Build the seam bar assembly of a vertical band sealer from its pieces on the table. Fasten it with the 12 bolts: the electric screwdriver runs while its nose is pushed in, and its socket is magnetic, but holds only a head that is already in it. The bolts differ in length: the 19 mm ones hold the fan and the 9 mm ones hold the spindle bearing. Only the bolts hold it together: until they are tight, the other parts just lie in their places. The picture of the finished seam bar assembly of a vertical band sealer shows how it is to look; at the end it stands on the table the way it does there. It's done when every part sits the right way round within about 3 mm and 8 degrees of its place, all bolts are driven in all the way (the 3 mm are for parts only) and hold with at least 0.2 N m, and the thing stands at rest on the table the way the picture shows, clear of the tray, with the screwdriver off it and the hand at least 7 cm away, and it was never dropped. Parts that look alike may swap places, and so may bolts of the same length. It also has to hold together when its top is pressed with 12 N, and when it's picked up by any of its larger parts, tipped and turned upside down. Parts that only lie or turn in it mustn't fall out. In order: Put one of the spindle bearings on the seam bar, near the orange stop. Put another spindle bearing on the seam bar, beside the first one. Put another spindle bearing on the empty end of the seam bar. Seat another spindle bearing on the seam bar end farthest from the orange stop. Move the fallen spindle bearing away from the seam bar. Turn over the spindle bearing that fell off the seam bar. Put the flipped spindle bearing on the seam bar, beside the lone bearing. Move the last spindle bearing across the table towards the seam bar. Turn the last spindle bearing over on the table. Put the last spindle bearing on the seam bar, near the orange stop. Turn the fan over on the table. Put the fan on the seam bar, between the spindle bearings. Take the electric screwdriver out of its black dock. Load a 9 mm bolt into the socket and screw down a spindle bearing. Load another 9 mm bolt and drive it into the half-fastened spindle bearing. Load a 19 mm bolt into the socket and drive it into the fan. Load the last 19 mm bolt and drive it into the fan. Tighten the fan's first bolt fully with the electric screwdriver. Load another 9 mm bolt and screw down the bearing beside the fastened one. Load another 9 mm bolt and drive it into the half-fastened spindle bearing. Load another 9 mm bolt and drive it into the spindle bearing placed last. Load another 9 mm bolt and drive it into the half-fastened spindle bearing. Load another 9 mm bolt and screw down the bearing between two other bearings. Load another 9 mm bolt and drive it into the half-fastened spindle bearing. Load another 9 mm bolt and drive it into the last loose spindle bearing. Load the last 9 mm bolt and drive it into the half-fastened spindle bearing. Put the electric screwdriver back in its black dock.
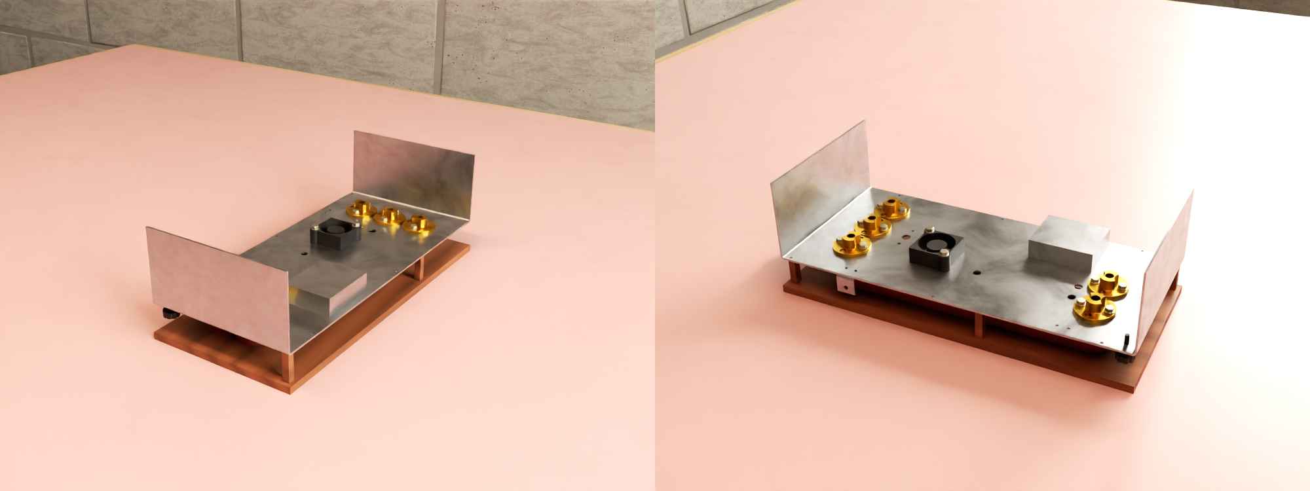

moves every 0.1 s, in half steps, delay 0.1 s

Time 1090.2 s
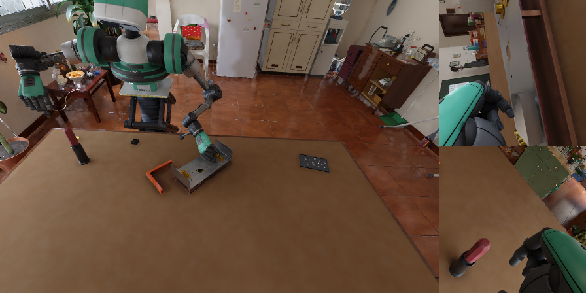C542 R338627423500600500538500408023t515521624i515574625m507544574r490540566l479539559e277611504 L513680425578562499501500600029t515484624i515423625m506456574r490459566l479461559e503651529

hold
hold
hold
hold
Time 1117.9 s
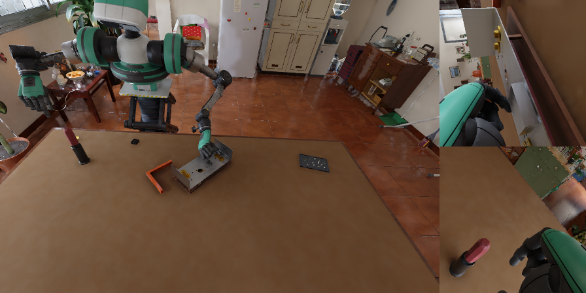C542 R338627423500600500538500408023t515521624i515574625m507544574r490540566l479539559e277611504 L511680422568562461549500587045t514494624i515413625m506456574r490459566l479461559e517633540

L499500502
hold
L497500501
hold
hold
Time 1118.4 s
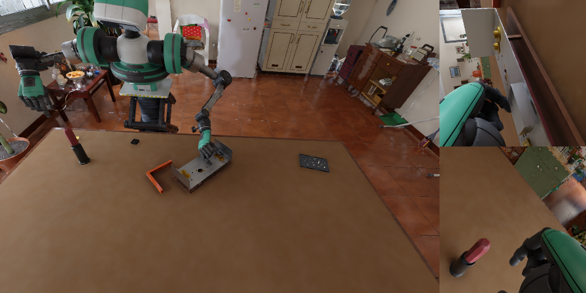C542 R338627423500600500538500408023t515521624i515574625m507544574r490540566l479539559e277611504 L511680422568562461549500587045t514494624i515413625m506456574r490459566l479461559e517633540

L498500499
hold
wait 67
L501498503
L502496504
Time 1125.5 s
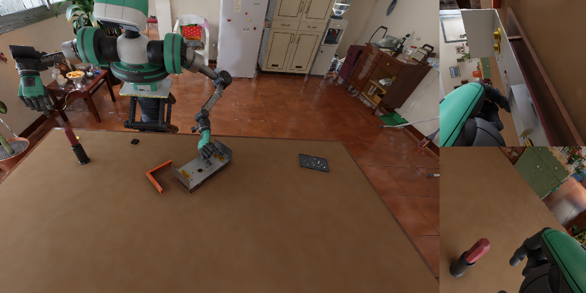C542 R338627423500600500538500408023t515521624i515574625m507544574r490540566l479539559e277611504 L510680422568562461549500587045t514494624i515413625m506456574r490459566l479461559e517633540

L502490504
L501484503
L497474501
L493468500
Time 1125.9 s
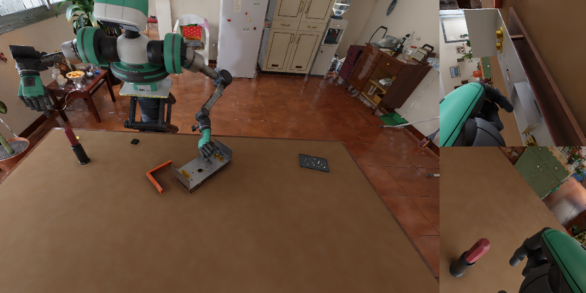C542 R338627423500600500538500408023t515521624i515574625m507544574r490540566l479539559e277611504 L511678422568562461549500587045t514494624i515413625m506456574r490459566l479461559e517632540

L487458501502500504500
L476452501504500508500
L450446500509500516500
L426446499513500523500
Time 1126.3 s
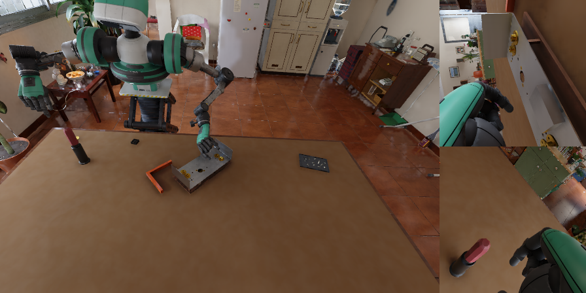C542 R338627423500600500538500408023t515521624i515574625m507544574r490540566l479539559e277611504 L508670423567564462549500587045t514494624i515413625m506456574r490459566l479461559e520629539

L416444500517500528500e522470445
L415446501517498528500
L415446501517500528500
L414448503516500530500
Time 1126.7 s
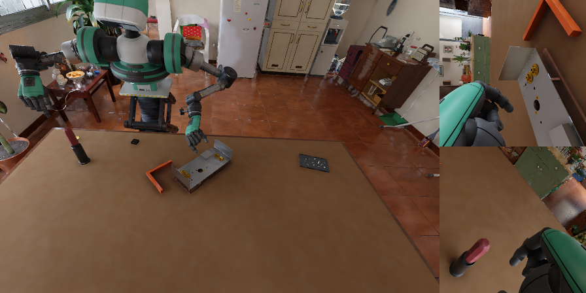C542 R338626423500600500538500408023t515521624i515574625m507544574r490540566l479539559e277610504 L492660423554578469549500587045t515494624i515413625m506456574r490459566l479461559e524623529

L411450504516500530500
L408454504516500530500
L407460503516500530500
L406464500516500530500
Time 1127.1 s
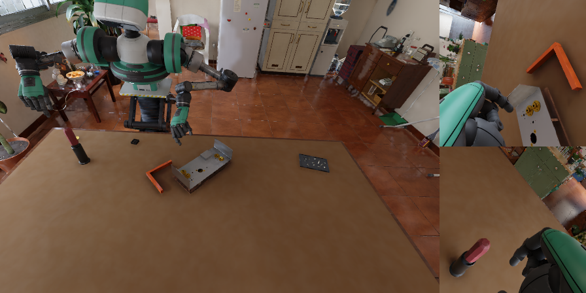C542 R338627423500600500538500408023t515521624i515574625m507544574r490540566l479539559e277610504 L474651424538590479549500587045t515494624i515413625m506456574r490459566l479461559e523624516

L406470500516500530500
L406472500516500530500
L407474503517500528500
L408474501516502527500
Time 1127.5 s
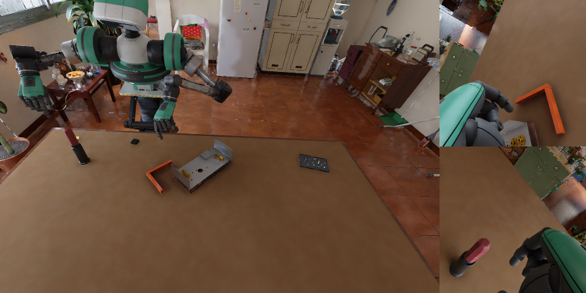C542 R338627423500600500538500408023t515521624i515574625m507544574r490540566l479539559e277610504 L454645424518598490549500587045t515494624i515413625m506456574r490459566l479461559e514634501

L419478499515500524500
L435484500511500519500
L464492500506500513500
hold
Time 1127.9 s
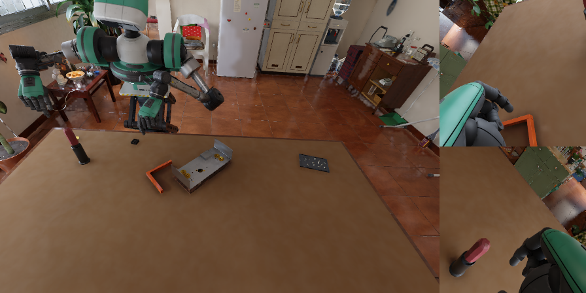C542 R338627423500600500538500408023t515521624i515574625m507544574r490540566l479539559e277610504 L437641425502600500549499587045t515494624i515413625m506456574r490459566l479461559e504639489

hold
hold
hold
hold
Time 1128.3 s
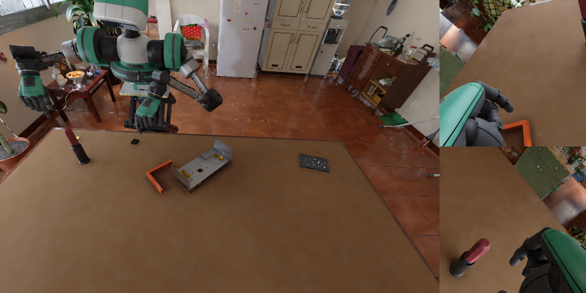C542 R338627423500600500538500408023t515521624i515574625m507544574r490540566l479539559e277610504 L435640425499600500549500587045t515494624i515413625m506456574r490459566l479461559e503639489

L500498500
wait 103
Lt500499500
R497512508500494500500 L519496501500498500500t500493500i500506500
R491530518500484500500 L545488501500496500500t500488500i500512500
R490542527500476500500e485476555 L568482502500492500500t500488500i500512500
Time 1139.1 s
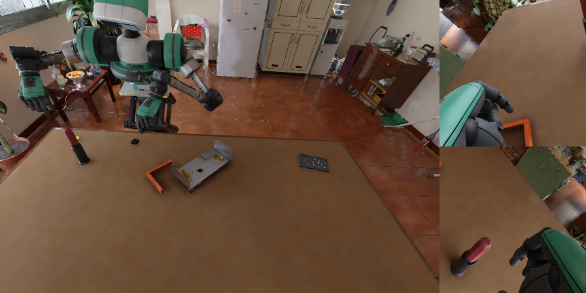C542 R338628424500600500541500409023t515521624i515574625m507544574r490540566l479539559e276610505 L437640425499600500549500587039t515490624i515417625m506456574r490459566l479461559e504639490

R490542529498474499500e497520544 L580480503500492500500t501496500i501504500
R490542529498474499500 L584480500501492498500t502484497i502515497m500500498r500500498l500500498
R486550532500472500500 L592482499501490498500t502471493i503528492m500500497r500500497
R482550534500470500500 L602478498500490500500t503469490i504530489m500500497l501500497
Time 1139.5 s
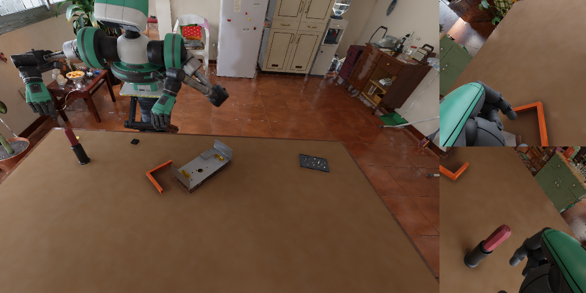C542 R336637430501600499557499418023t515521624i515574625m507544574r490540566l479539559e275613515 L453636425499600500544500590014t516474623i516433624m506456573r490459565l479460558e511636497

R481556536503468499500 L608478504500490500500t499512503i498487503m500500502r500500502l500500502
R483556537500466500500 L610478508501488498500m500500502r500500502l500500502e523488549
R485558533500466500500 L608480507501488498500m500500503r500500502
R485560531500468500500 L608484504501488498500l500500501
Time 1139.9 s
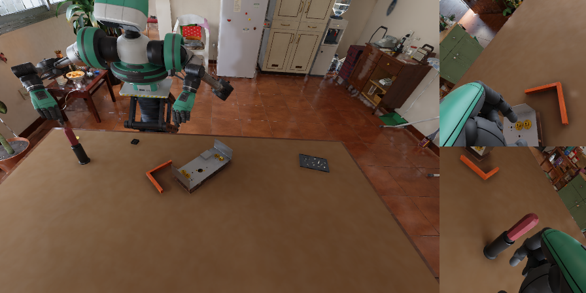C542 R332648437501600499574498432023t515521624i515574625m507544574r490540566l479539559e280627523 L475632426499600500536500593018t515476624i516430625m507456573r490459565l479461559e518632507

R485562531502468501500 L611488502501490498500
R485560533500466500500 L613494500501490498500
R485560533500466500500 L614498501500488500500
R483558532500468500500 L613500503500488500500
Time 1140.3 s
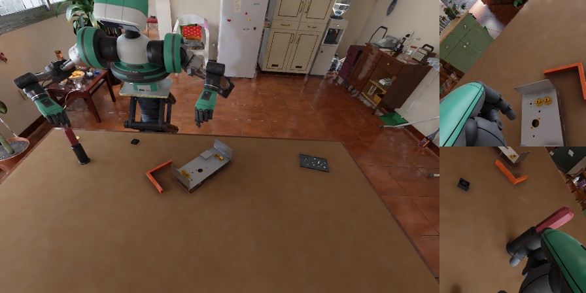C542 R329660443502600499587498451023t515521624i515574625m507544574r490540566l479539559e283633530 L497630426499600500530500596023t515480625i515427625m507456575r490459566l479461560e519632514

R485560531500468500500 L613500503501488498500
R487560530500468500500 L611500502501490498500
R488558528500468500500 L610502501501488498500
R489552524500472500500 L606504499501488498500
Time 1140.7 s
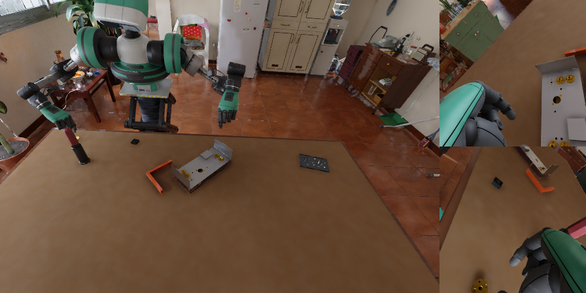C542 R326672449502600499596498472023t515521624i515574625m507544574r490540566l479539559e286635534 L520630427498600500522500598023t515480625i515427625m507456575r490459566l479461560e520632517

R492544516500484500500 L595504498499490497500
R496536509 L579502497499492497500
R498520503 L546502499
L517500499
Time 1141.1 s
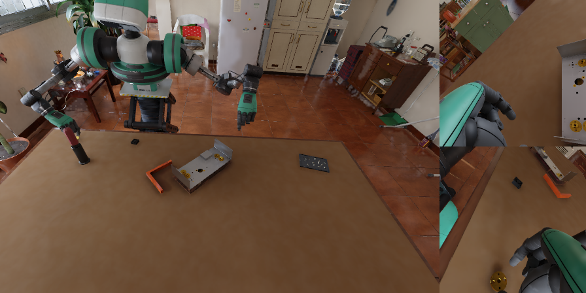C542 R325681452503600500598497481023t515521624i515574625m507544574r490540566l479539559e287636535 L538630427499600500515500599023t515480625i515427625m507456575r490459566l479461560e521628516

hold
R500500500
hold
hold
